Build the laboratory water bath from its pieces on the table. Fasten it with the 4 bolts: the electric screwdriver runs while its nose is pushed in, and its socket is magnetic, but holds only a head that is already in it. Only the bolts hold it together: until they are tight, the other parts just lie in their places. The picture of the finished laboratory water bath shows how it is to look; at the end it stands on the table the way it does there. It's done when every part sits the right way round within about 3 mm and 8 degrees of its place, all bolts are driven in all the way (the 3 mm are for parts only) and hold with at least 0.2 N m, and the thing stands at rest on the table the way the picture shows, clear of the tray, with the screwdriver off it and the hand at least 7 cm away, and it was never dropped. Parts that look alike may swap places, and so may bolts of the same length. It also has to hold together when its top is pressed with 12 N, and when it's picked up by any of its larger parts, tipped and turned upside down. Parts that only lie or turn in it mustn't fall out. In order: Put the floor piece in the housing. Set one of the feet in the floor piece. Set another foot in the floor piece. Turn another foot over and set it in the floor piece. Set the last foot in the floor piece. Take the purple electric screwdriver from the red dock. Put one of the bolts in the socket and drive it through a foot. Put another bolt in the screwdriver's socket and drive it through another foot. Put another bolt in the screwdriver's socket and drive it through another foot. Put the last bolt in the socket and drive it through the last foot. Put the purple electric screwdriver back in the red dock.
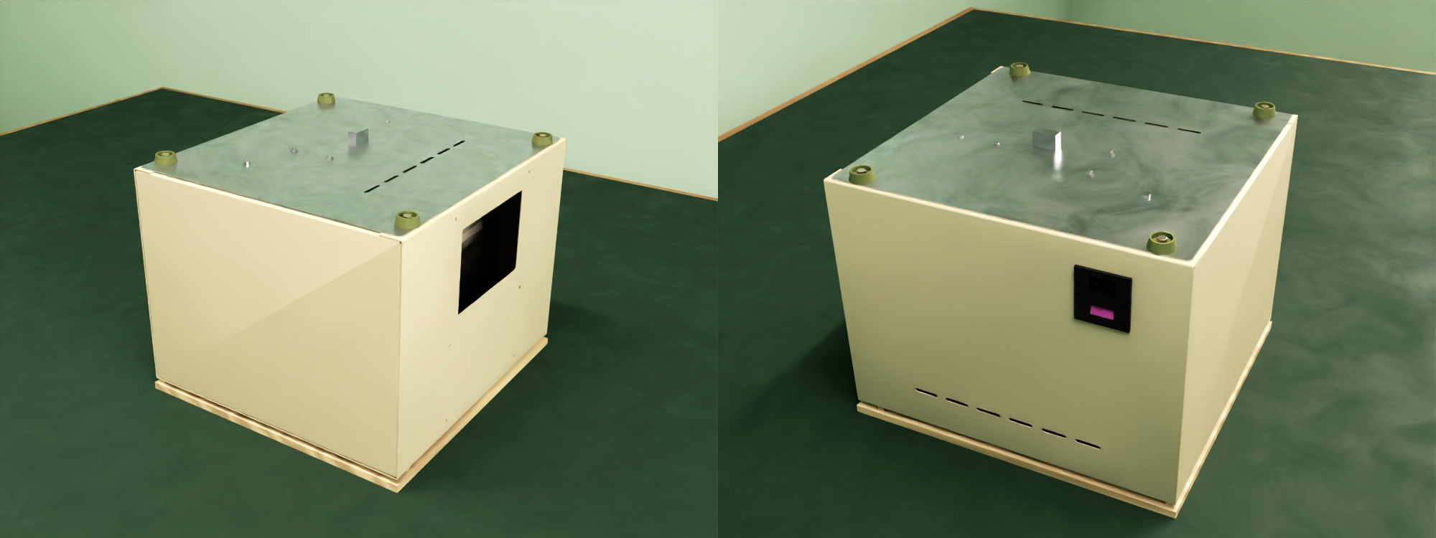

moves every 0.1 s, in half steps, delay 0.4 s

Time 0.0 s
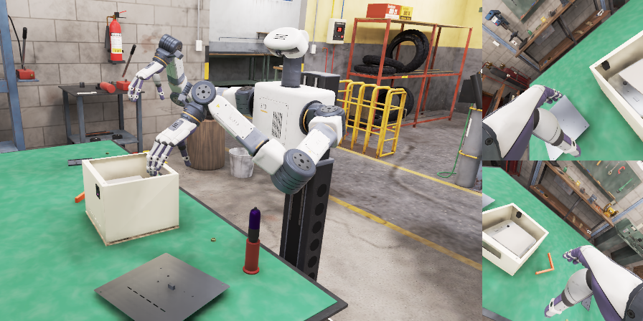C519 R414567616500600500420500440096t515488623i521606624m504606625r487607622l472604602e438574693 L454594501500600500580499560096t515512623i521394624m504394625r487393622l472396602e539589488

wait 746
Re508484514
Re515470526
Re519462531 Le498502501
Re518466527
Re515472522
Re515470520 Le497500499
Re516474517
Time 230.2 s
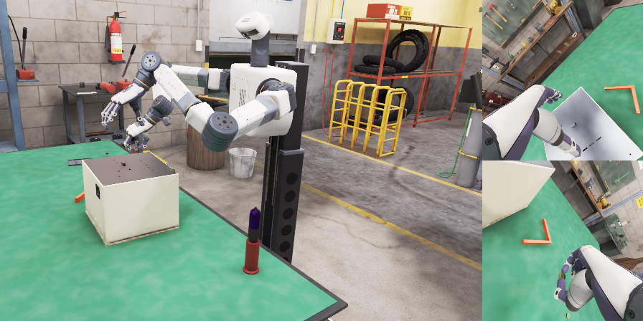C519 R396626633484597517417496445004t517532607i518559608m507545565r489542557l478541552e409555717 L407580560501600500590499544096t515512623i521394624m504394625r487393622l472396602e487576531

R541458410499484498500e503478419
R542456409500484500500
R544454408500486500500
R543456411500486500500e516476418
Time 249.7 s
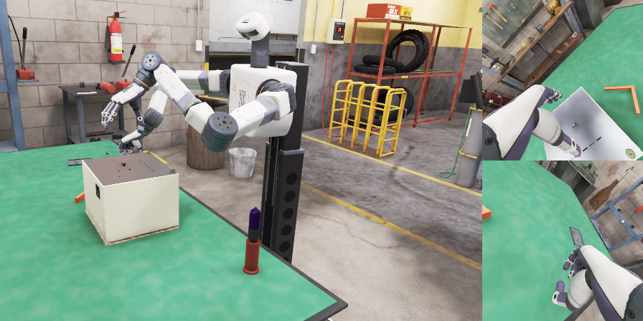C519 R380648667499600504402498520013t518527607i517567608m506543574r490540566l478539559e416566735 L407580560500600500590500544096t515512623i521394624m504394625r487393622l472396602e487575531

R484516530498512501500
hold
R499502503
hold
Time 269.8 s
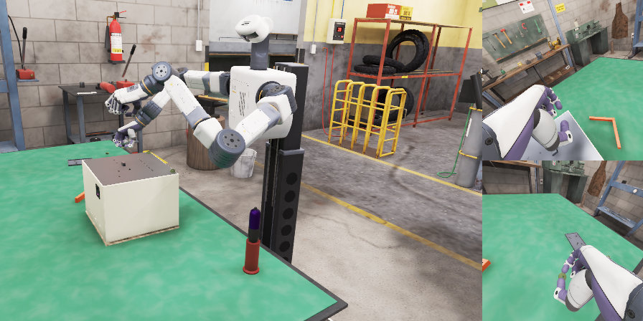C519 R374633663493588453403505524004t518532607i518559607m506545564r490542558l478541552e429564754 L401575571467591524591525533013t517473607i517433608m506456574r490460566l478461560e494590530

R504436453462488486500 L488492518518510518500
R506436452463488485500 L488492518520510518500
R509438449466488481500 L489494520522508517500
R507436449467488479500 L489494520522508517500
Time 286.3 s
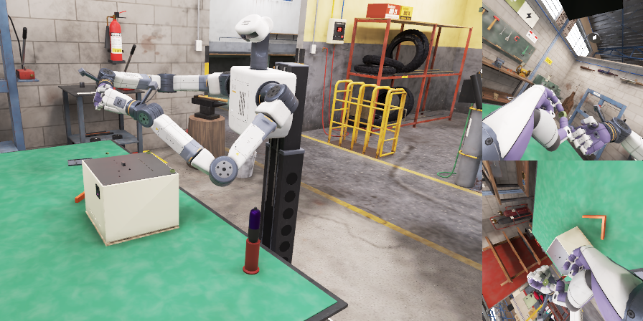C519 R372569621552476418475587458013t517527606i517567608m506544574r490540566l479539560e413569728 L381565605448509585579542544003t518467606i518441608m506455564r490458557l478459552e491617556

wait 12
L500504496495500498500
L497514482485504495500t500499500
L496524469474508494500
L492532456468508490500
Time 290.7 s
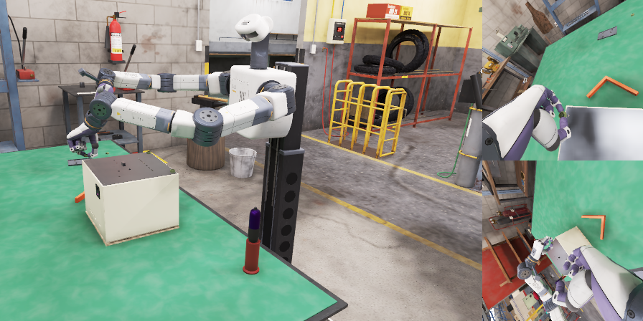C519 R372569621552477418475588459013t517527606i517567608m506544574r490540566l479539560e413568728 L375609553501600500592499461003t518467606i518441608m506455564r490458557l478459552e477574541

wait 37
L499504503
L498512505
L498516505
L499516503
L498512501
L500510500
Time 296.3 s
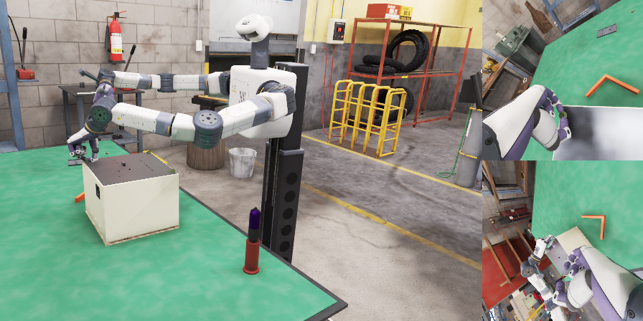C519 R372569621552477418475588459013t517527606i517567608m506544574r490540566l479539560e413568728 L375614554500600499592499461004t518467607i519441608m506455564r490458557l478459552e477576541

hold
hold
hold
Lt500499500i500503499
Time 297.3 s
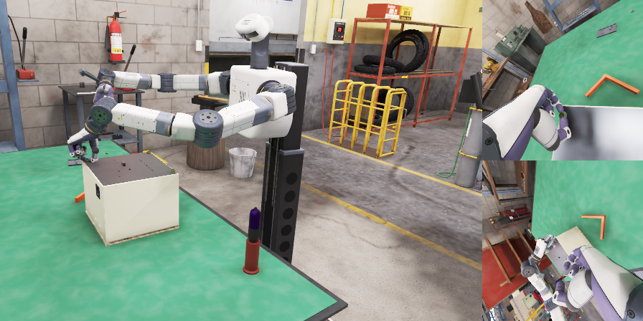C519 R372569621552477418475588459013t517527606i517567608m506544574r490540566l479539560e413568728 L375614554500600499592499461004t518467607i518440608m506455564r490458557l478459552e477576541

Li499495500m500501505r500500502l500500503
Lm500501507r500502506l500502505
hold
Lm500500504r500500504l500500502
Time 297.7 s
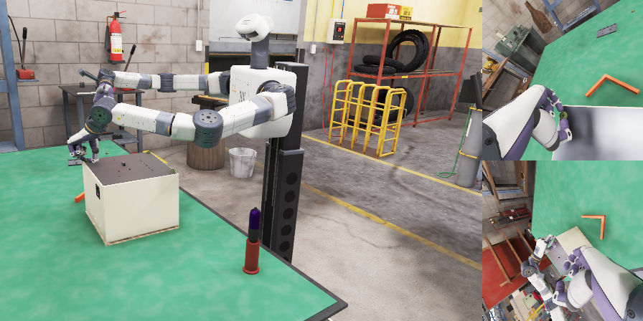C519 R372569621552477418475588459013t517527606i517567608m506544574r490540566l479539560e413568728 L375614554500600499592499461009t518471606i518437608m506455565r490458557l478459552e477576541

L500496500i500499500m500500503r500500502l501500502
L500492500r500500502
L500486500l501501502
L500482500r500500502
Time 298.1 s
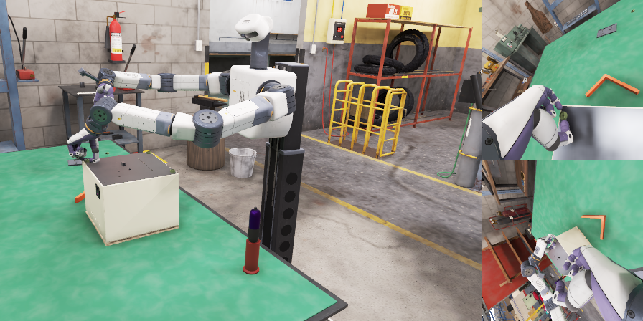C519 R372569621552477418475588459013t517527606i517567608m506544574r490540566l479539560e413568728 L375614554500600499592499461013t518473606i517434608m506456572r490460563l478461557e477576541

L500476500
L500474500
L500482500
hold
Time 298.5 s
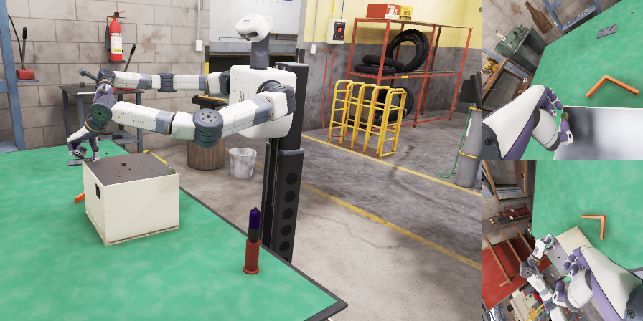C519 R372569621552477418475588459013t517527606i517567608m506544574r490540566l479539560e413568728 L375612554500600499592499461014t518473606i517433608m506456574r490460565l479461559e477575541

hold
hold
hold
hold
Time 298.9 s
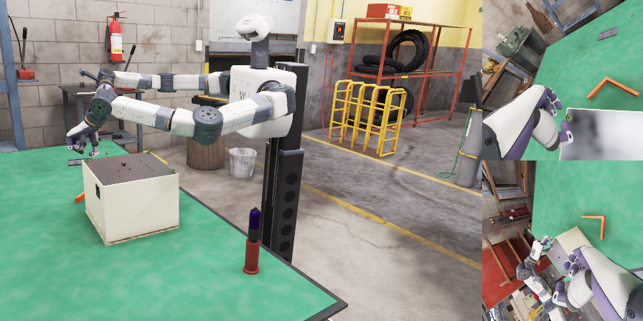C519 R372569621552477418475588459013t517527606i517567608m506544574r490540566l479539560e413568728 L375608554500600499592499461014t518473606i517433608m506456574r490460566l479461559e476573541

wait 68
R497506508498500505500 L500490500
R489518522495500515500 L503474501
R485530537495500526500 L516458498
R481540549494502533500 L538450493
R481544553494502537500 L565454484
R482544555496500538500 L585468476
R480544556499500539500 L598480470502498499500e586506430
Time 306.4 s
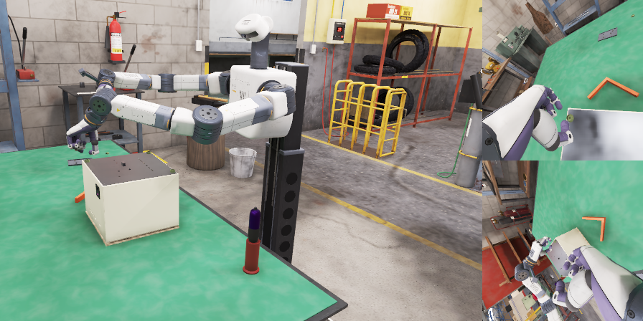C519 R371571623554478418470585457013t517527606i517567608m506544574r490540566l479539560e414570731 L375605554500600499592499461014t518473606i517433608m506456574r490460566l479461559e477571540

R478546557500500541500 L607482471
R480546556502500540500 L609480475
R480544556503500540500 L609480476
R478544557505502539500e518500527 L611482476
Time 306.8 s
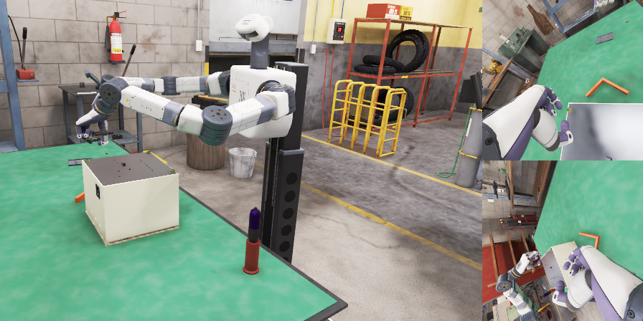C519 R367579633557488419452575455013t517527606i517567608m506544574r490540566l479539560e417573736 L386597551500600499592500461014t518473606i517433608m506456574r490460566l479461559e485571531

R480544556507502538500 L609480475
R481544558509500537500 L603478477
R483546559511500537500 L597478479
R482544557513500536500 L582480483504500498500
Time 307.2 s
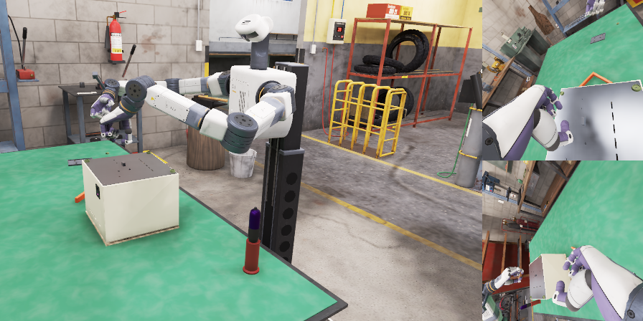C519 R363590646558507419431557456013t517527606i517567608m506544574r490540566l479539560e422576743 L410593545500600499593500462014t518473606i517433608m506456574r490460566l479461559e509572517

R482542557515502537500 L564486488
R481542553517502536500 L540492492
R482548555519500535500 L517496495
R482550555521500535500 L504500498499500498500
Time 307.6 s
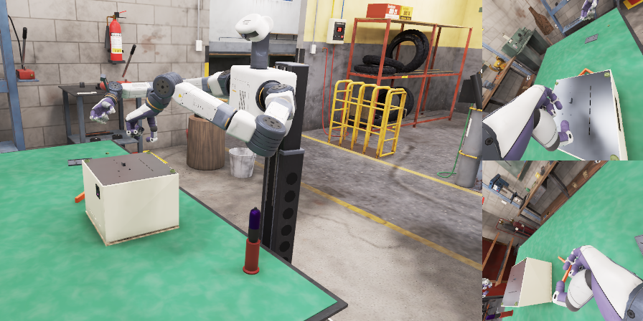C519 R359600657553527420418540459013t517527606i517567608m506544574r490540566l479539560e426576748 L430589541500600499593500462014t518473606i517433608m506456574r490460566l479461559e527571512

R482548555520500533500
R482544555522500532500
R485542558524500531500
R486542560527502530500
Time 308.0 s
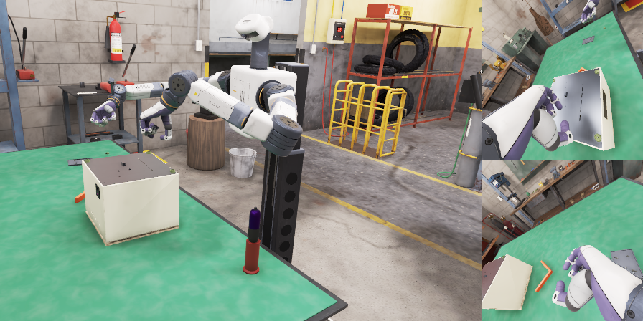C519 R355608667545546423410525463013t517527606i517567608m506544574r490540566l479539560e429576751 L438587540500600501593500462014t518473606i517433608m506456574r490460566l479461559e532570511

R484542556527502528500
R484542554529502527500e512486514
R483546553530500526500
R485544554532500526500
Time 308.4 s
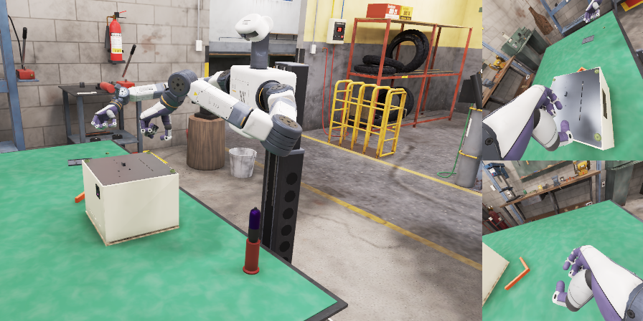C519 R350619680530568433406508466013t517527606i517567608m506544574r490540566l479539560e433575756 L437587540500600500593500462014t518473606i517433608m506456574r490460566l479461559e532570511

R489546552533500523500
R487546553534502520500
R484550550534502519500
R481550549534500519500
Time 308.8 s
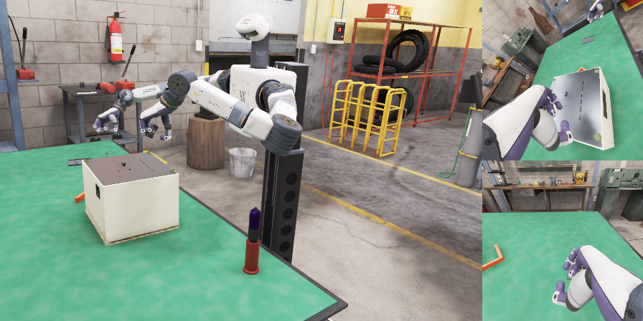C519 R347629692516584448406497467013t517527606i517567608m506544574r490540566l479539560e436573759 L437587540501600500593500462014t518473606i517433608m506456574r490460566l479461559e532570511

R481548549537500517500
R480546551538500514500
R480544551538502513500
R482544551538502513500
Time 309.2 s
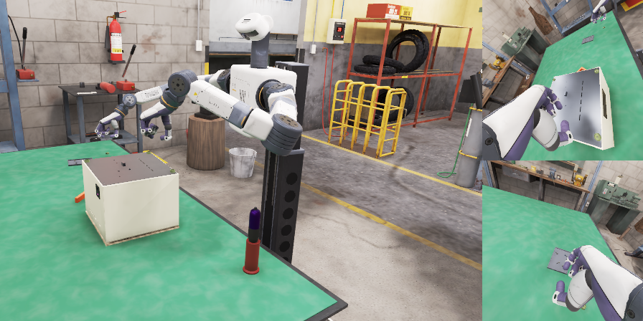C519 R343639703502595469406491466013t517527606i517567608m506544574r490540566l479539560e436573759 L437587540501600500593500462014t518473606i517433608m506456574r490460566l479461559e532570511

R484544550539500510500
R486540545535500507500
R487536538530500505500
R491526525521500504500
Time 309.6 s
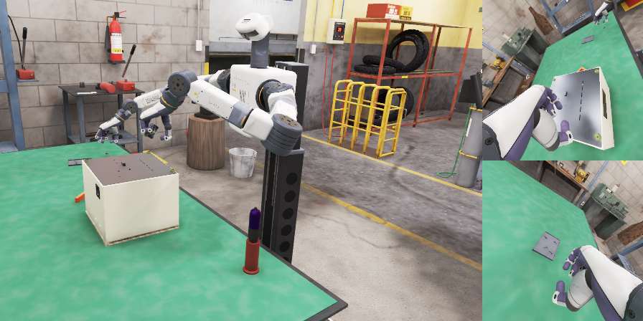C519 R339648714493600494407491464013t517527606i517567608m506544574r490540566l479539560e435575758 L437587540501600500593500462014t518473606i517433608m506456574r490460566l479461559e532570511

R494512511
hold
hold
hold
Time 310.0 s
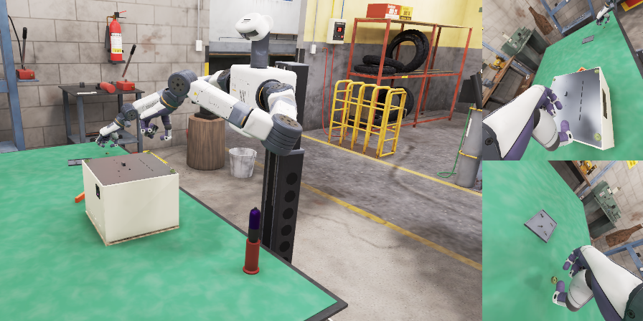C519 R336656724488598517408495462013t517527606i517567608m506544574r490540566l479539560e433577755 L437587540501600500593500462014t518473606i517433608m506456574r490460566l479461559e532570511

hold
hold
hold
hold
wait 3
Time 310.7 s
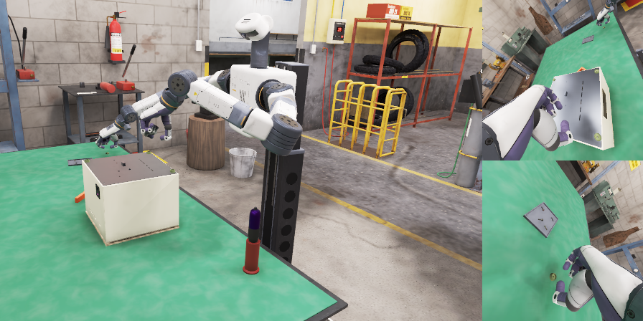C519 R335656725487597519408496462013t517527606i517567608m506544574r490540566l479539560e433577755 L437587540501600500593500462014t518473606i517433608m506456574r490460566l479461559e532570511

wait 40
R500502500
R500508500
R498516501
R498522501
R497522499
R497522499
R499522498
R500518500
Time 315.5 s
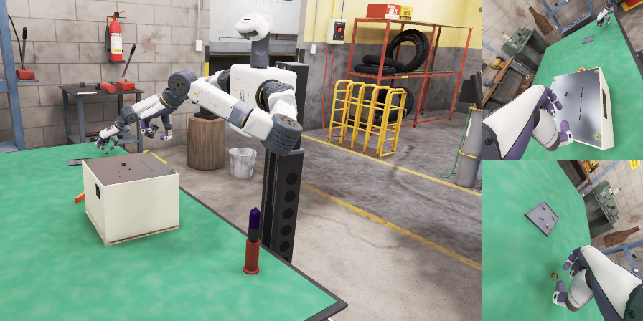C519 R335659725487597519408496462013t517527606i517567608m506544574r490540566l479539560e433579754 L437587540501600500593500462014t518473606i517433608m506456574r490460566l479461559e532570511

R500514500
R501510502
R503510501
hold
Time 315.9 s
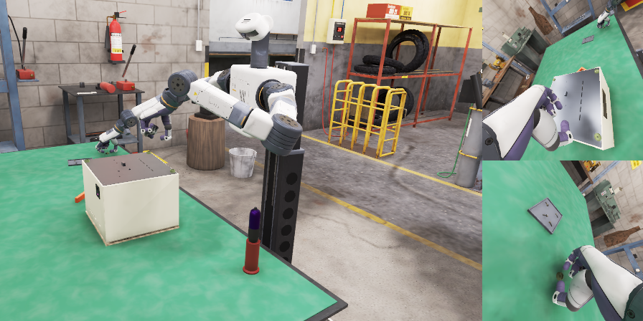C519 R335663724488597519408496462013t517527606i517567608m506544574r490540566l479539560e432581753 L437587540501600500593500462014t518473606i517433608m506456574r490460566l479461559e532570511

R500510500t500499501 L498500501
hold
hold
Rt501499501
hold
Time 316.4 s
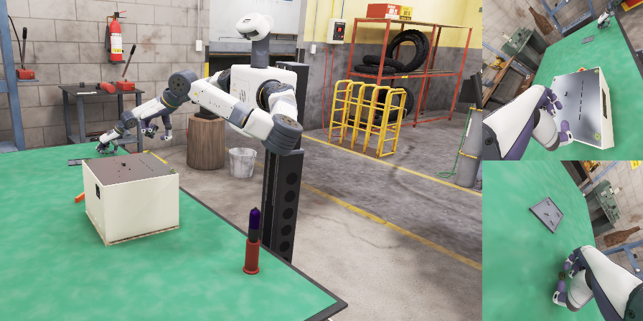C519 R335664724487597519408495462013t517527606i517567607m506544574r490540566l479539560e432581752 L438587539500600500593500462014t518473606i517433608m506456574r490460566l479461559e532570511

Rt501498502
hold
hold
Rt501504501i500495500
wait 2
Rt501503500i501495500
hold
Rt501503500i501496500
Rt501503501i500496501
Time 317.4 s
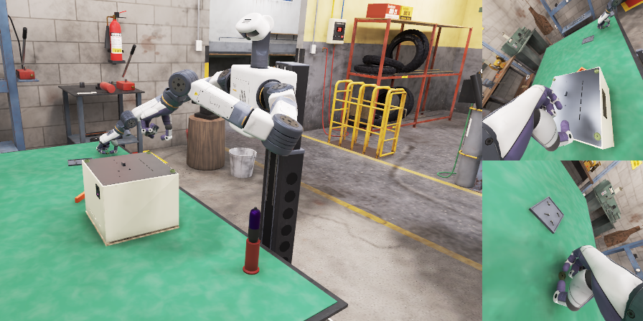C519 R335664724487597519408496462009t517529606i518563607m507544574r490540566l479539560e432581752 L438587539500600500593500462014t518473606i517433608m506456574r490460566l479461559e532570511

R501510502t501502501i500496501
Rt501500500i500499500
Rt501503498i500497498m500500497r500500497l500500498
Rl500500497
Rt501502499m500500497r500500497
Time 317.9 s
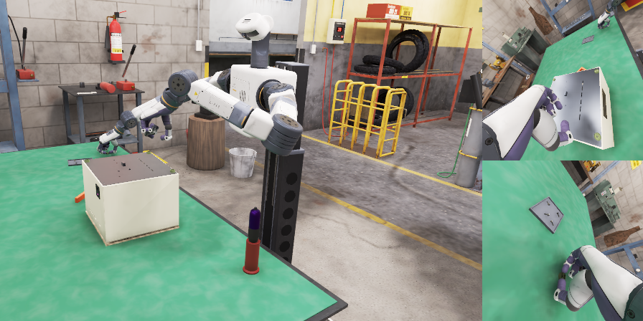C519 R335664724487597519408495462005t517532607i518558608m507544574r490540566l479539560e432581752 L438587539500600500593500462014t518473606i517433608m506456574r490460566l479461559e532570511

Rm500500497r500500497l501500497
Rm500500497r500500497
Rm500500497r500500497l500501498
Rm500500497r500501497l500501498
Rm500500497
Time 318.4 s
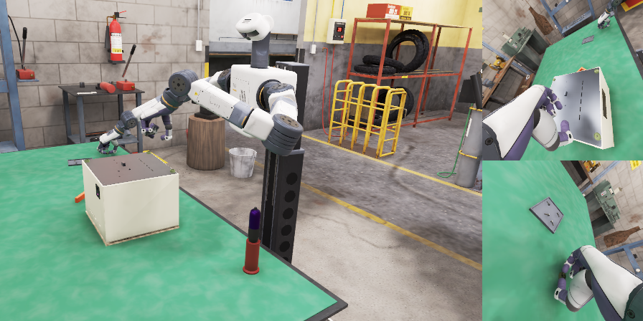C519 R335664724487597519408495462004t517533606i518560607m507544570r490540562l479539556e432581752 L438587539500600500593500462014t518473606i517433608m506456574r490460566l479461559e532570511

Rm500500497l500501498
Rr500501499
hold
Rr500501499
Rm500501500
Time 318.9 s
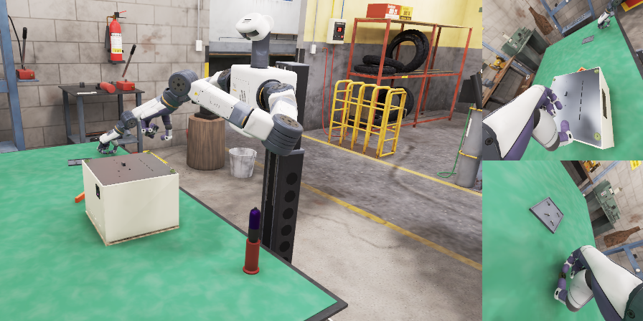C519 R335664724487597519408495462004t517533606i518560607m507544565r490541559l479540553e432581752 L438587539500600500593500462014t518473606i517433608m506456574r490460566l479461559e532570511

hold
hold
hold
hold
hold
hold
hold
hold
hold
hold
Rt500501499
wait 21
R499502503
R499484503
R498458501i501496498
R498426501
R502406499
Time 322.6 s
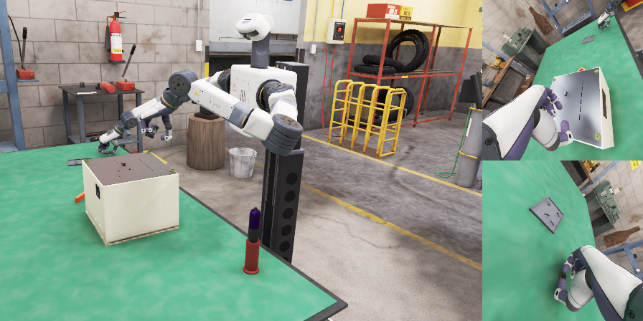C519 R335664724487597519408495462005t517532606i518560607m507545565r490542558l479541552e432581752 L438587539500600500593500462014t518473606i517433608m506456574r490460566l479461559e532570511

R503394501
R503394501
R500396500
R497392499
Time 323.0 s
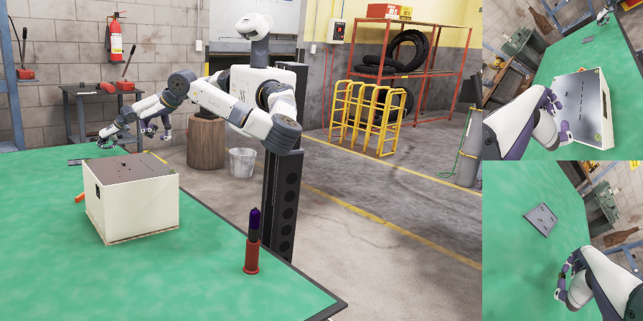C519 R335654725487597519408495462005t517532606i518559607m507545565r490542558l479541552e433578755 L437587540501600500593500462014t518473606i517433608m506456574r490460566l479461559e532570511

R497388499
R498386501
R500388496
R500400496
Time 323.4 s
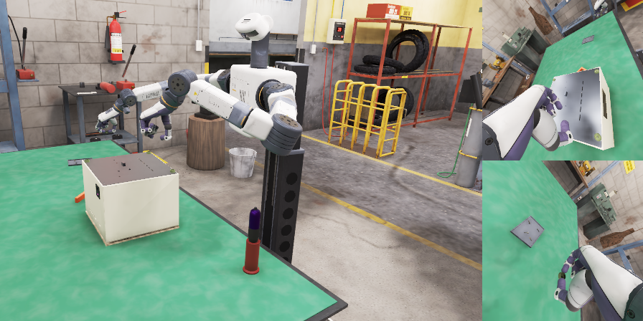C519 R335633725487597519408495462005t517532606i519559607m507545565r490542558l479541552e436571760 L437587540501600500593500462014t518473606i517433608m506456574r490460566l479461559e532570511

R499426498t499501499e495482498
R499456503
R499480503
Rt500503499i501495499
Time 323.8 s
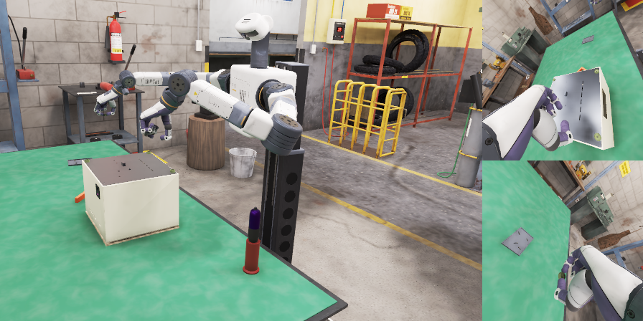C519 R335610724487597519408495462005t517532606i519559607m507545565r490542558l479541552e437566761 L437587540501600500593500462014t518473606i517433608m506456574r490460566l479461559e532570511

hold
hold
Ri500496497
B500501501
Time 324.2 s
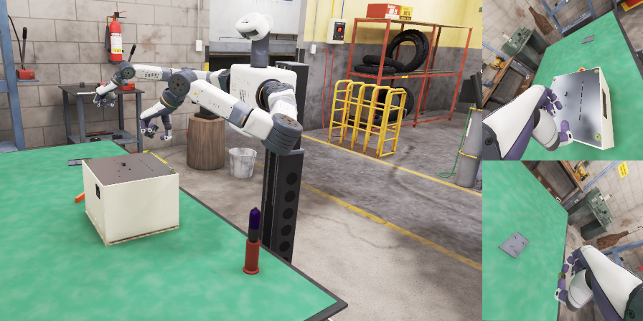C519 R335602724488597519408496462005t516532606i519559607m507545565r490542558l479541552e437563761 L437587540501600500593500462014t518473606i517433608m506456574r490460566l479461559e532569511

B499505503
B498512506
B496519510
B495527514
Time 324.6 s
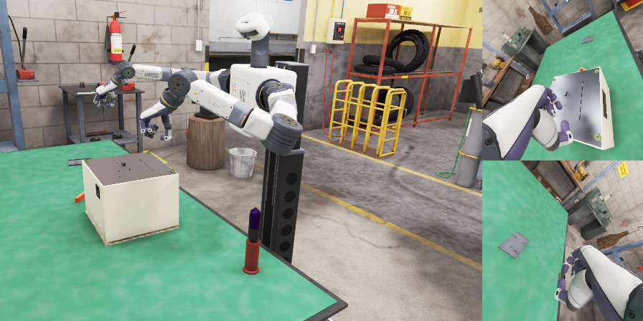C519 R335602724488597519408496462004t517532607i518559608m507545565r490542558l479541552e437563761 L437587540501600500593500462014t518473606i517433608m506456574r490460566l479461559e532569511

B495534518
B493540521
B492546525
Rt500503498i501496498 B493552528
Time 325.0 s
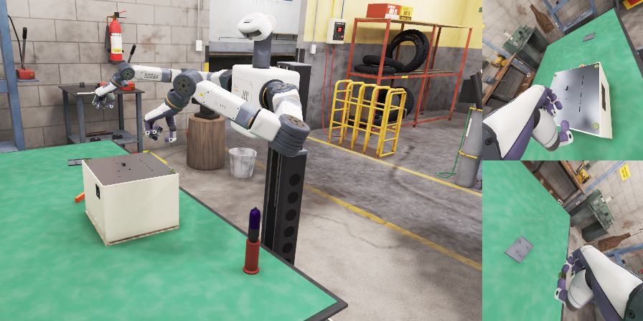C519 R337602713487597519409496459004t517532607i518559608m507545565r490542558l479541552e438563752 L445587531501600500594499465014t518473606i517433608m506456574r490460566l479461559e541569505

B494557530
B495561531
B496565534
B497568535
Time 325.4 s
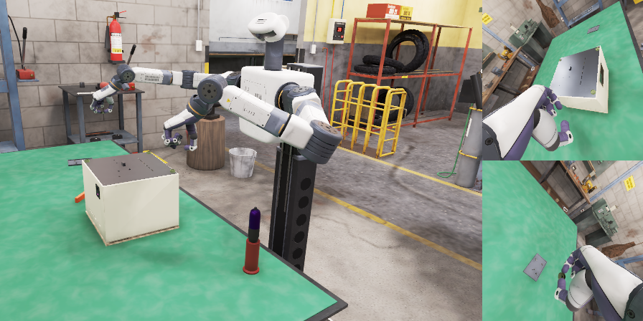C519 R345602682486597518412496453004t517532607i518559608m507545565r490542558l479541552e443563729 L466587509501600500596499472014t518473606i517433608m506456574r490460566l479461559e563569490

B499570536
B501571537
B502573538
B504572537
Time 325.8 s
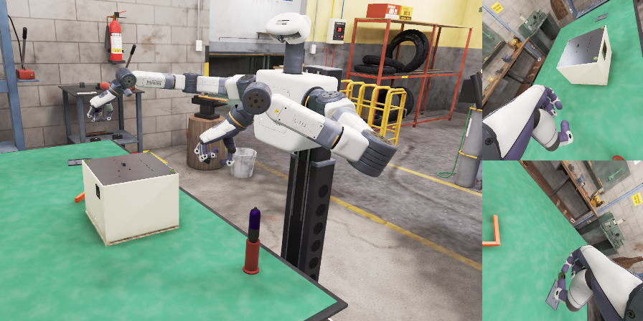C519 R358602639484597516417496444004t517533607i519559608m507545565r490542558l479541552e450563695 L495587479501600500598500482014t518473606i517433608m506456574r490460566l479461559e594569470

B507571537
B509569536
B510566534
B511562532
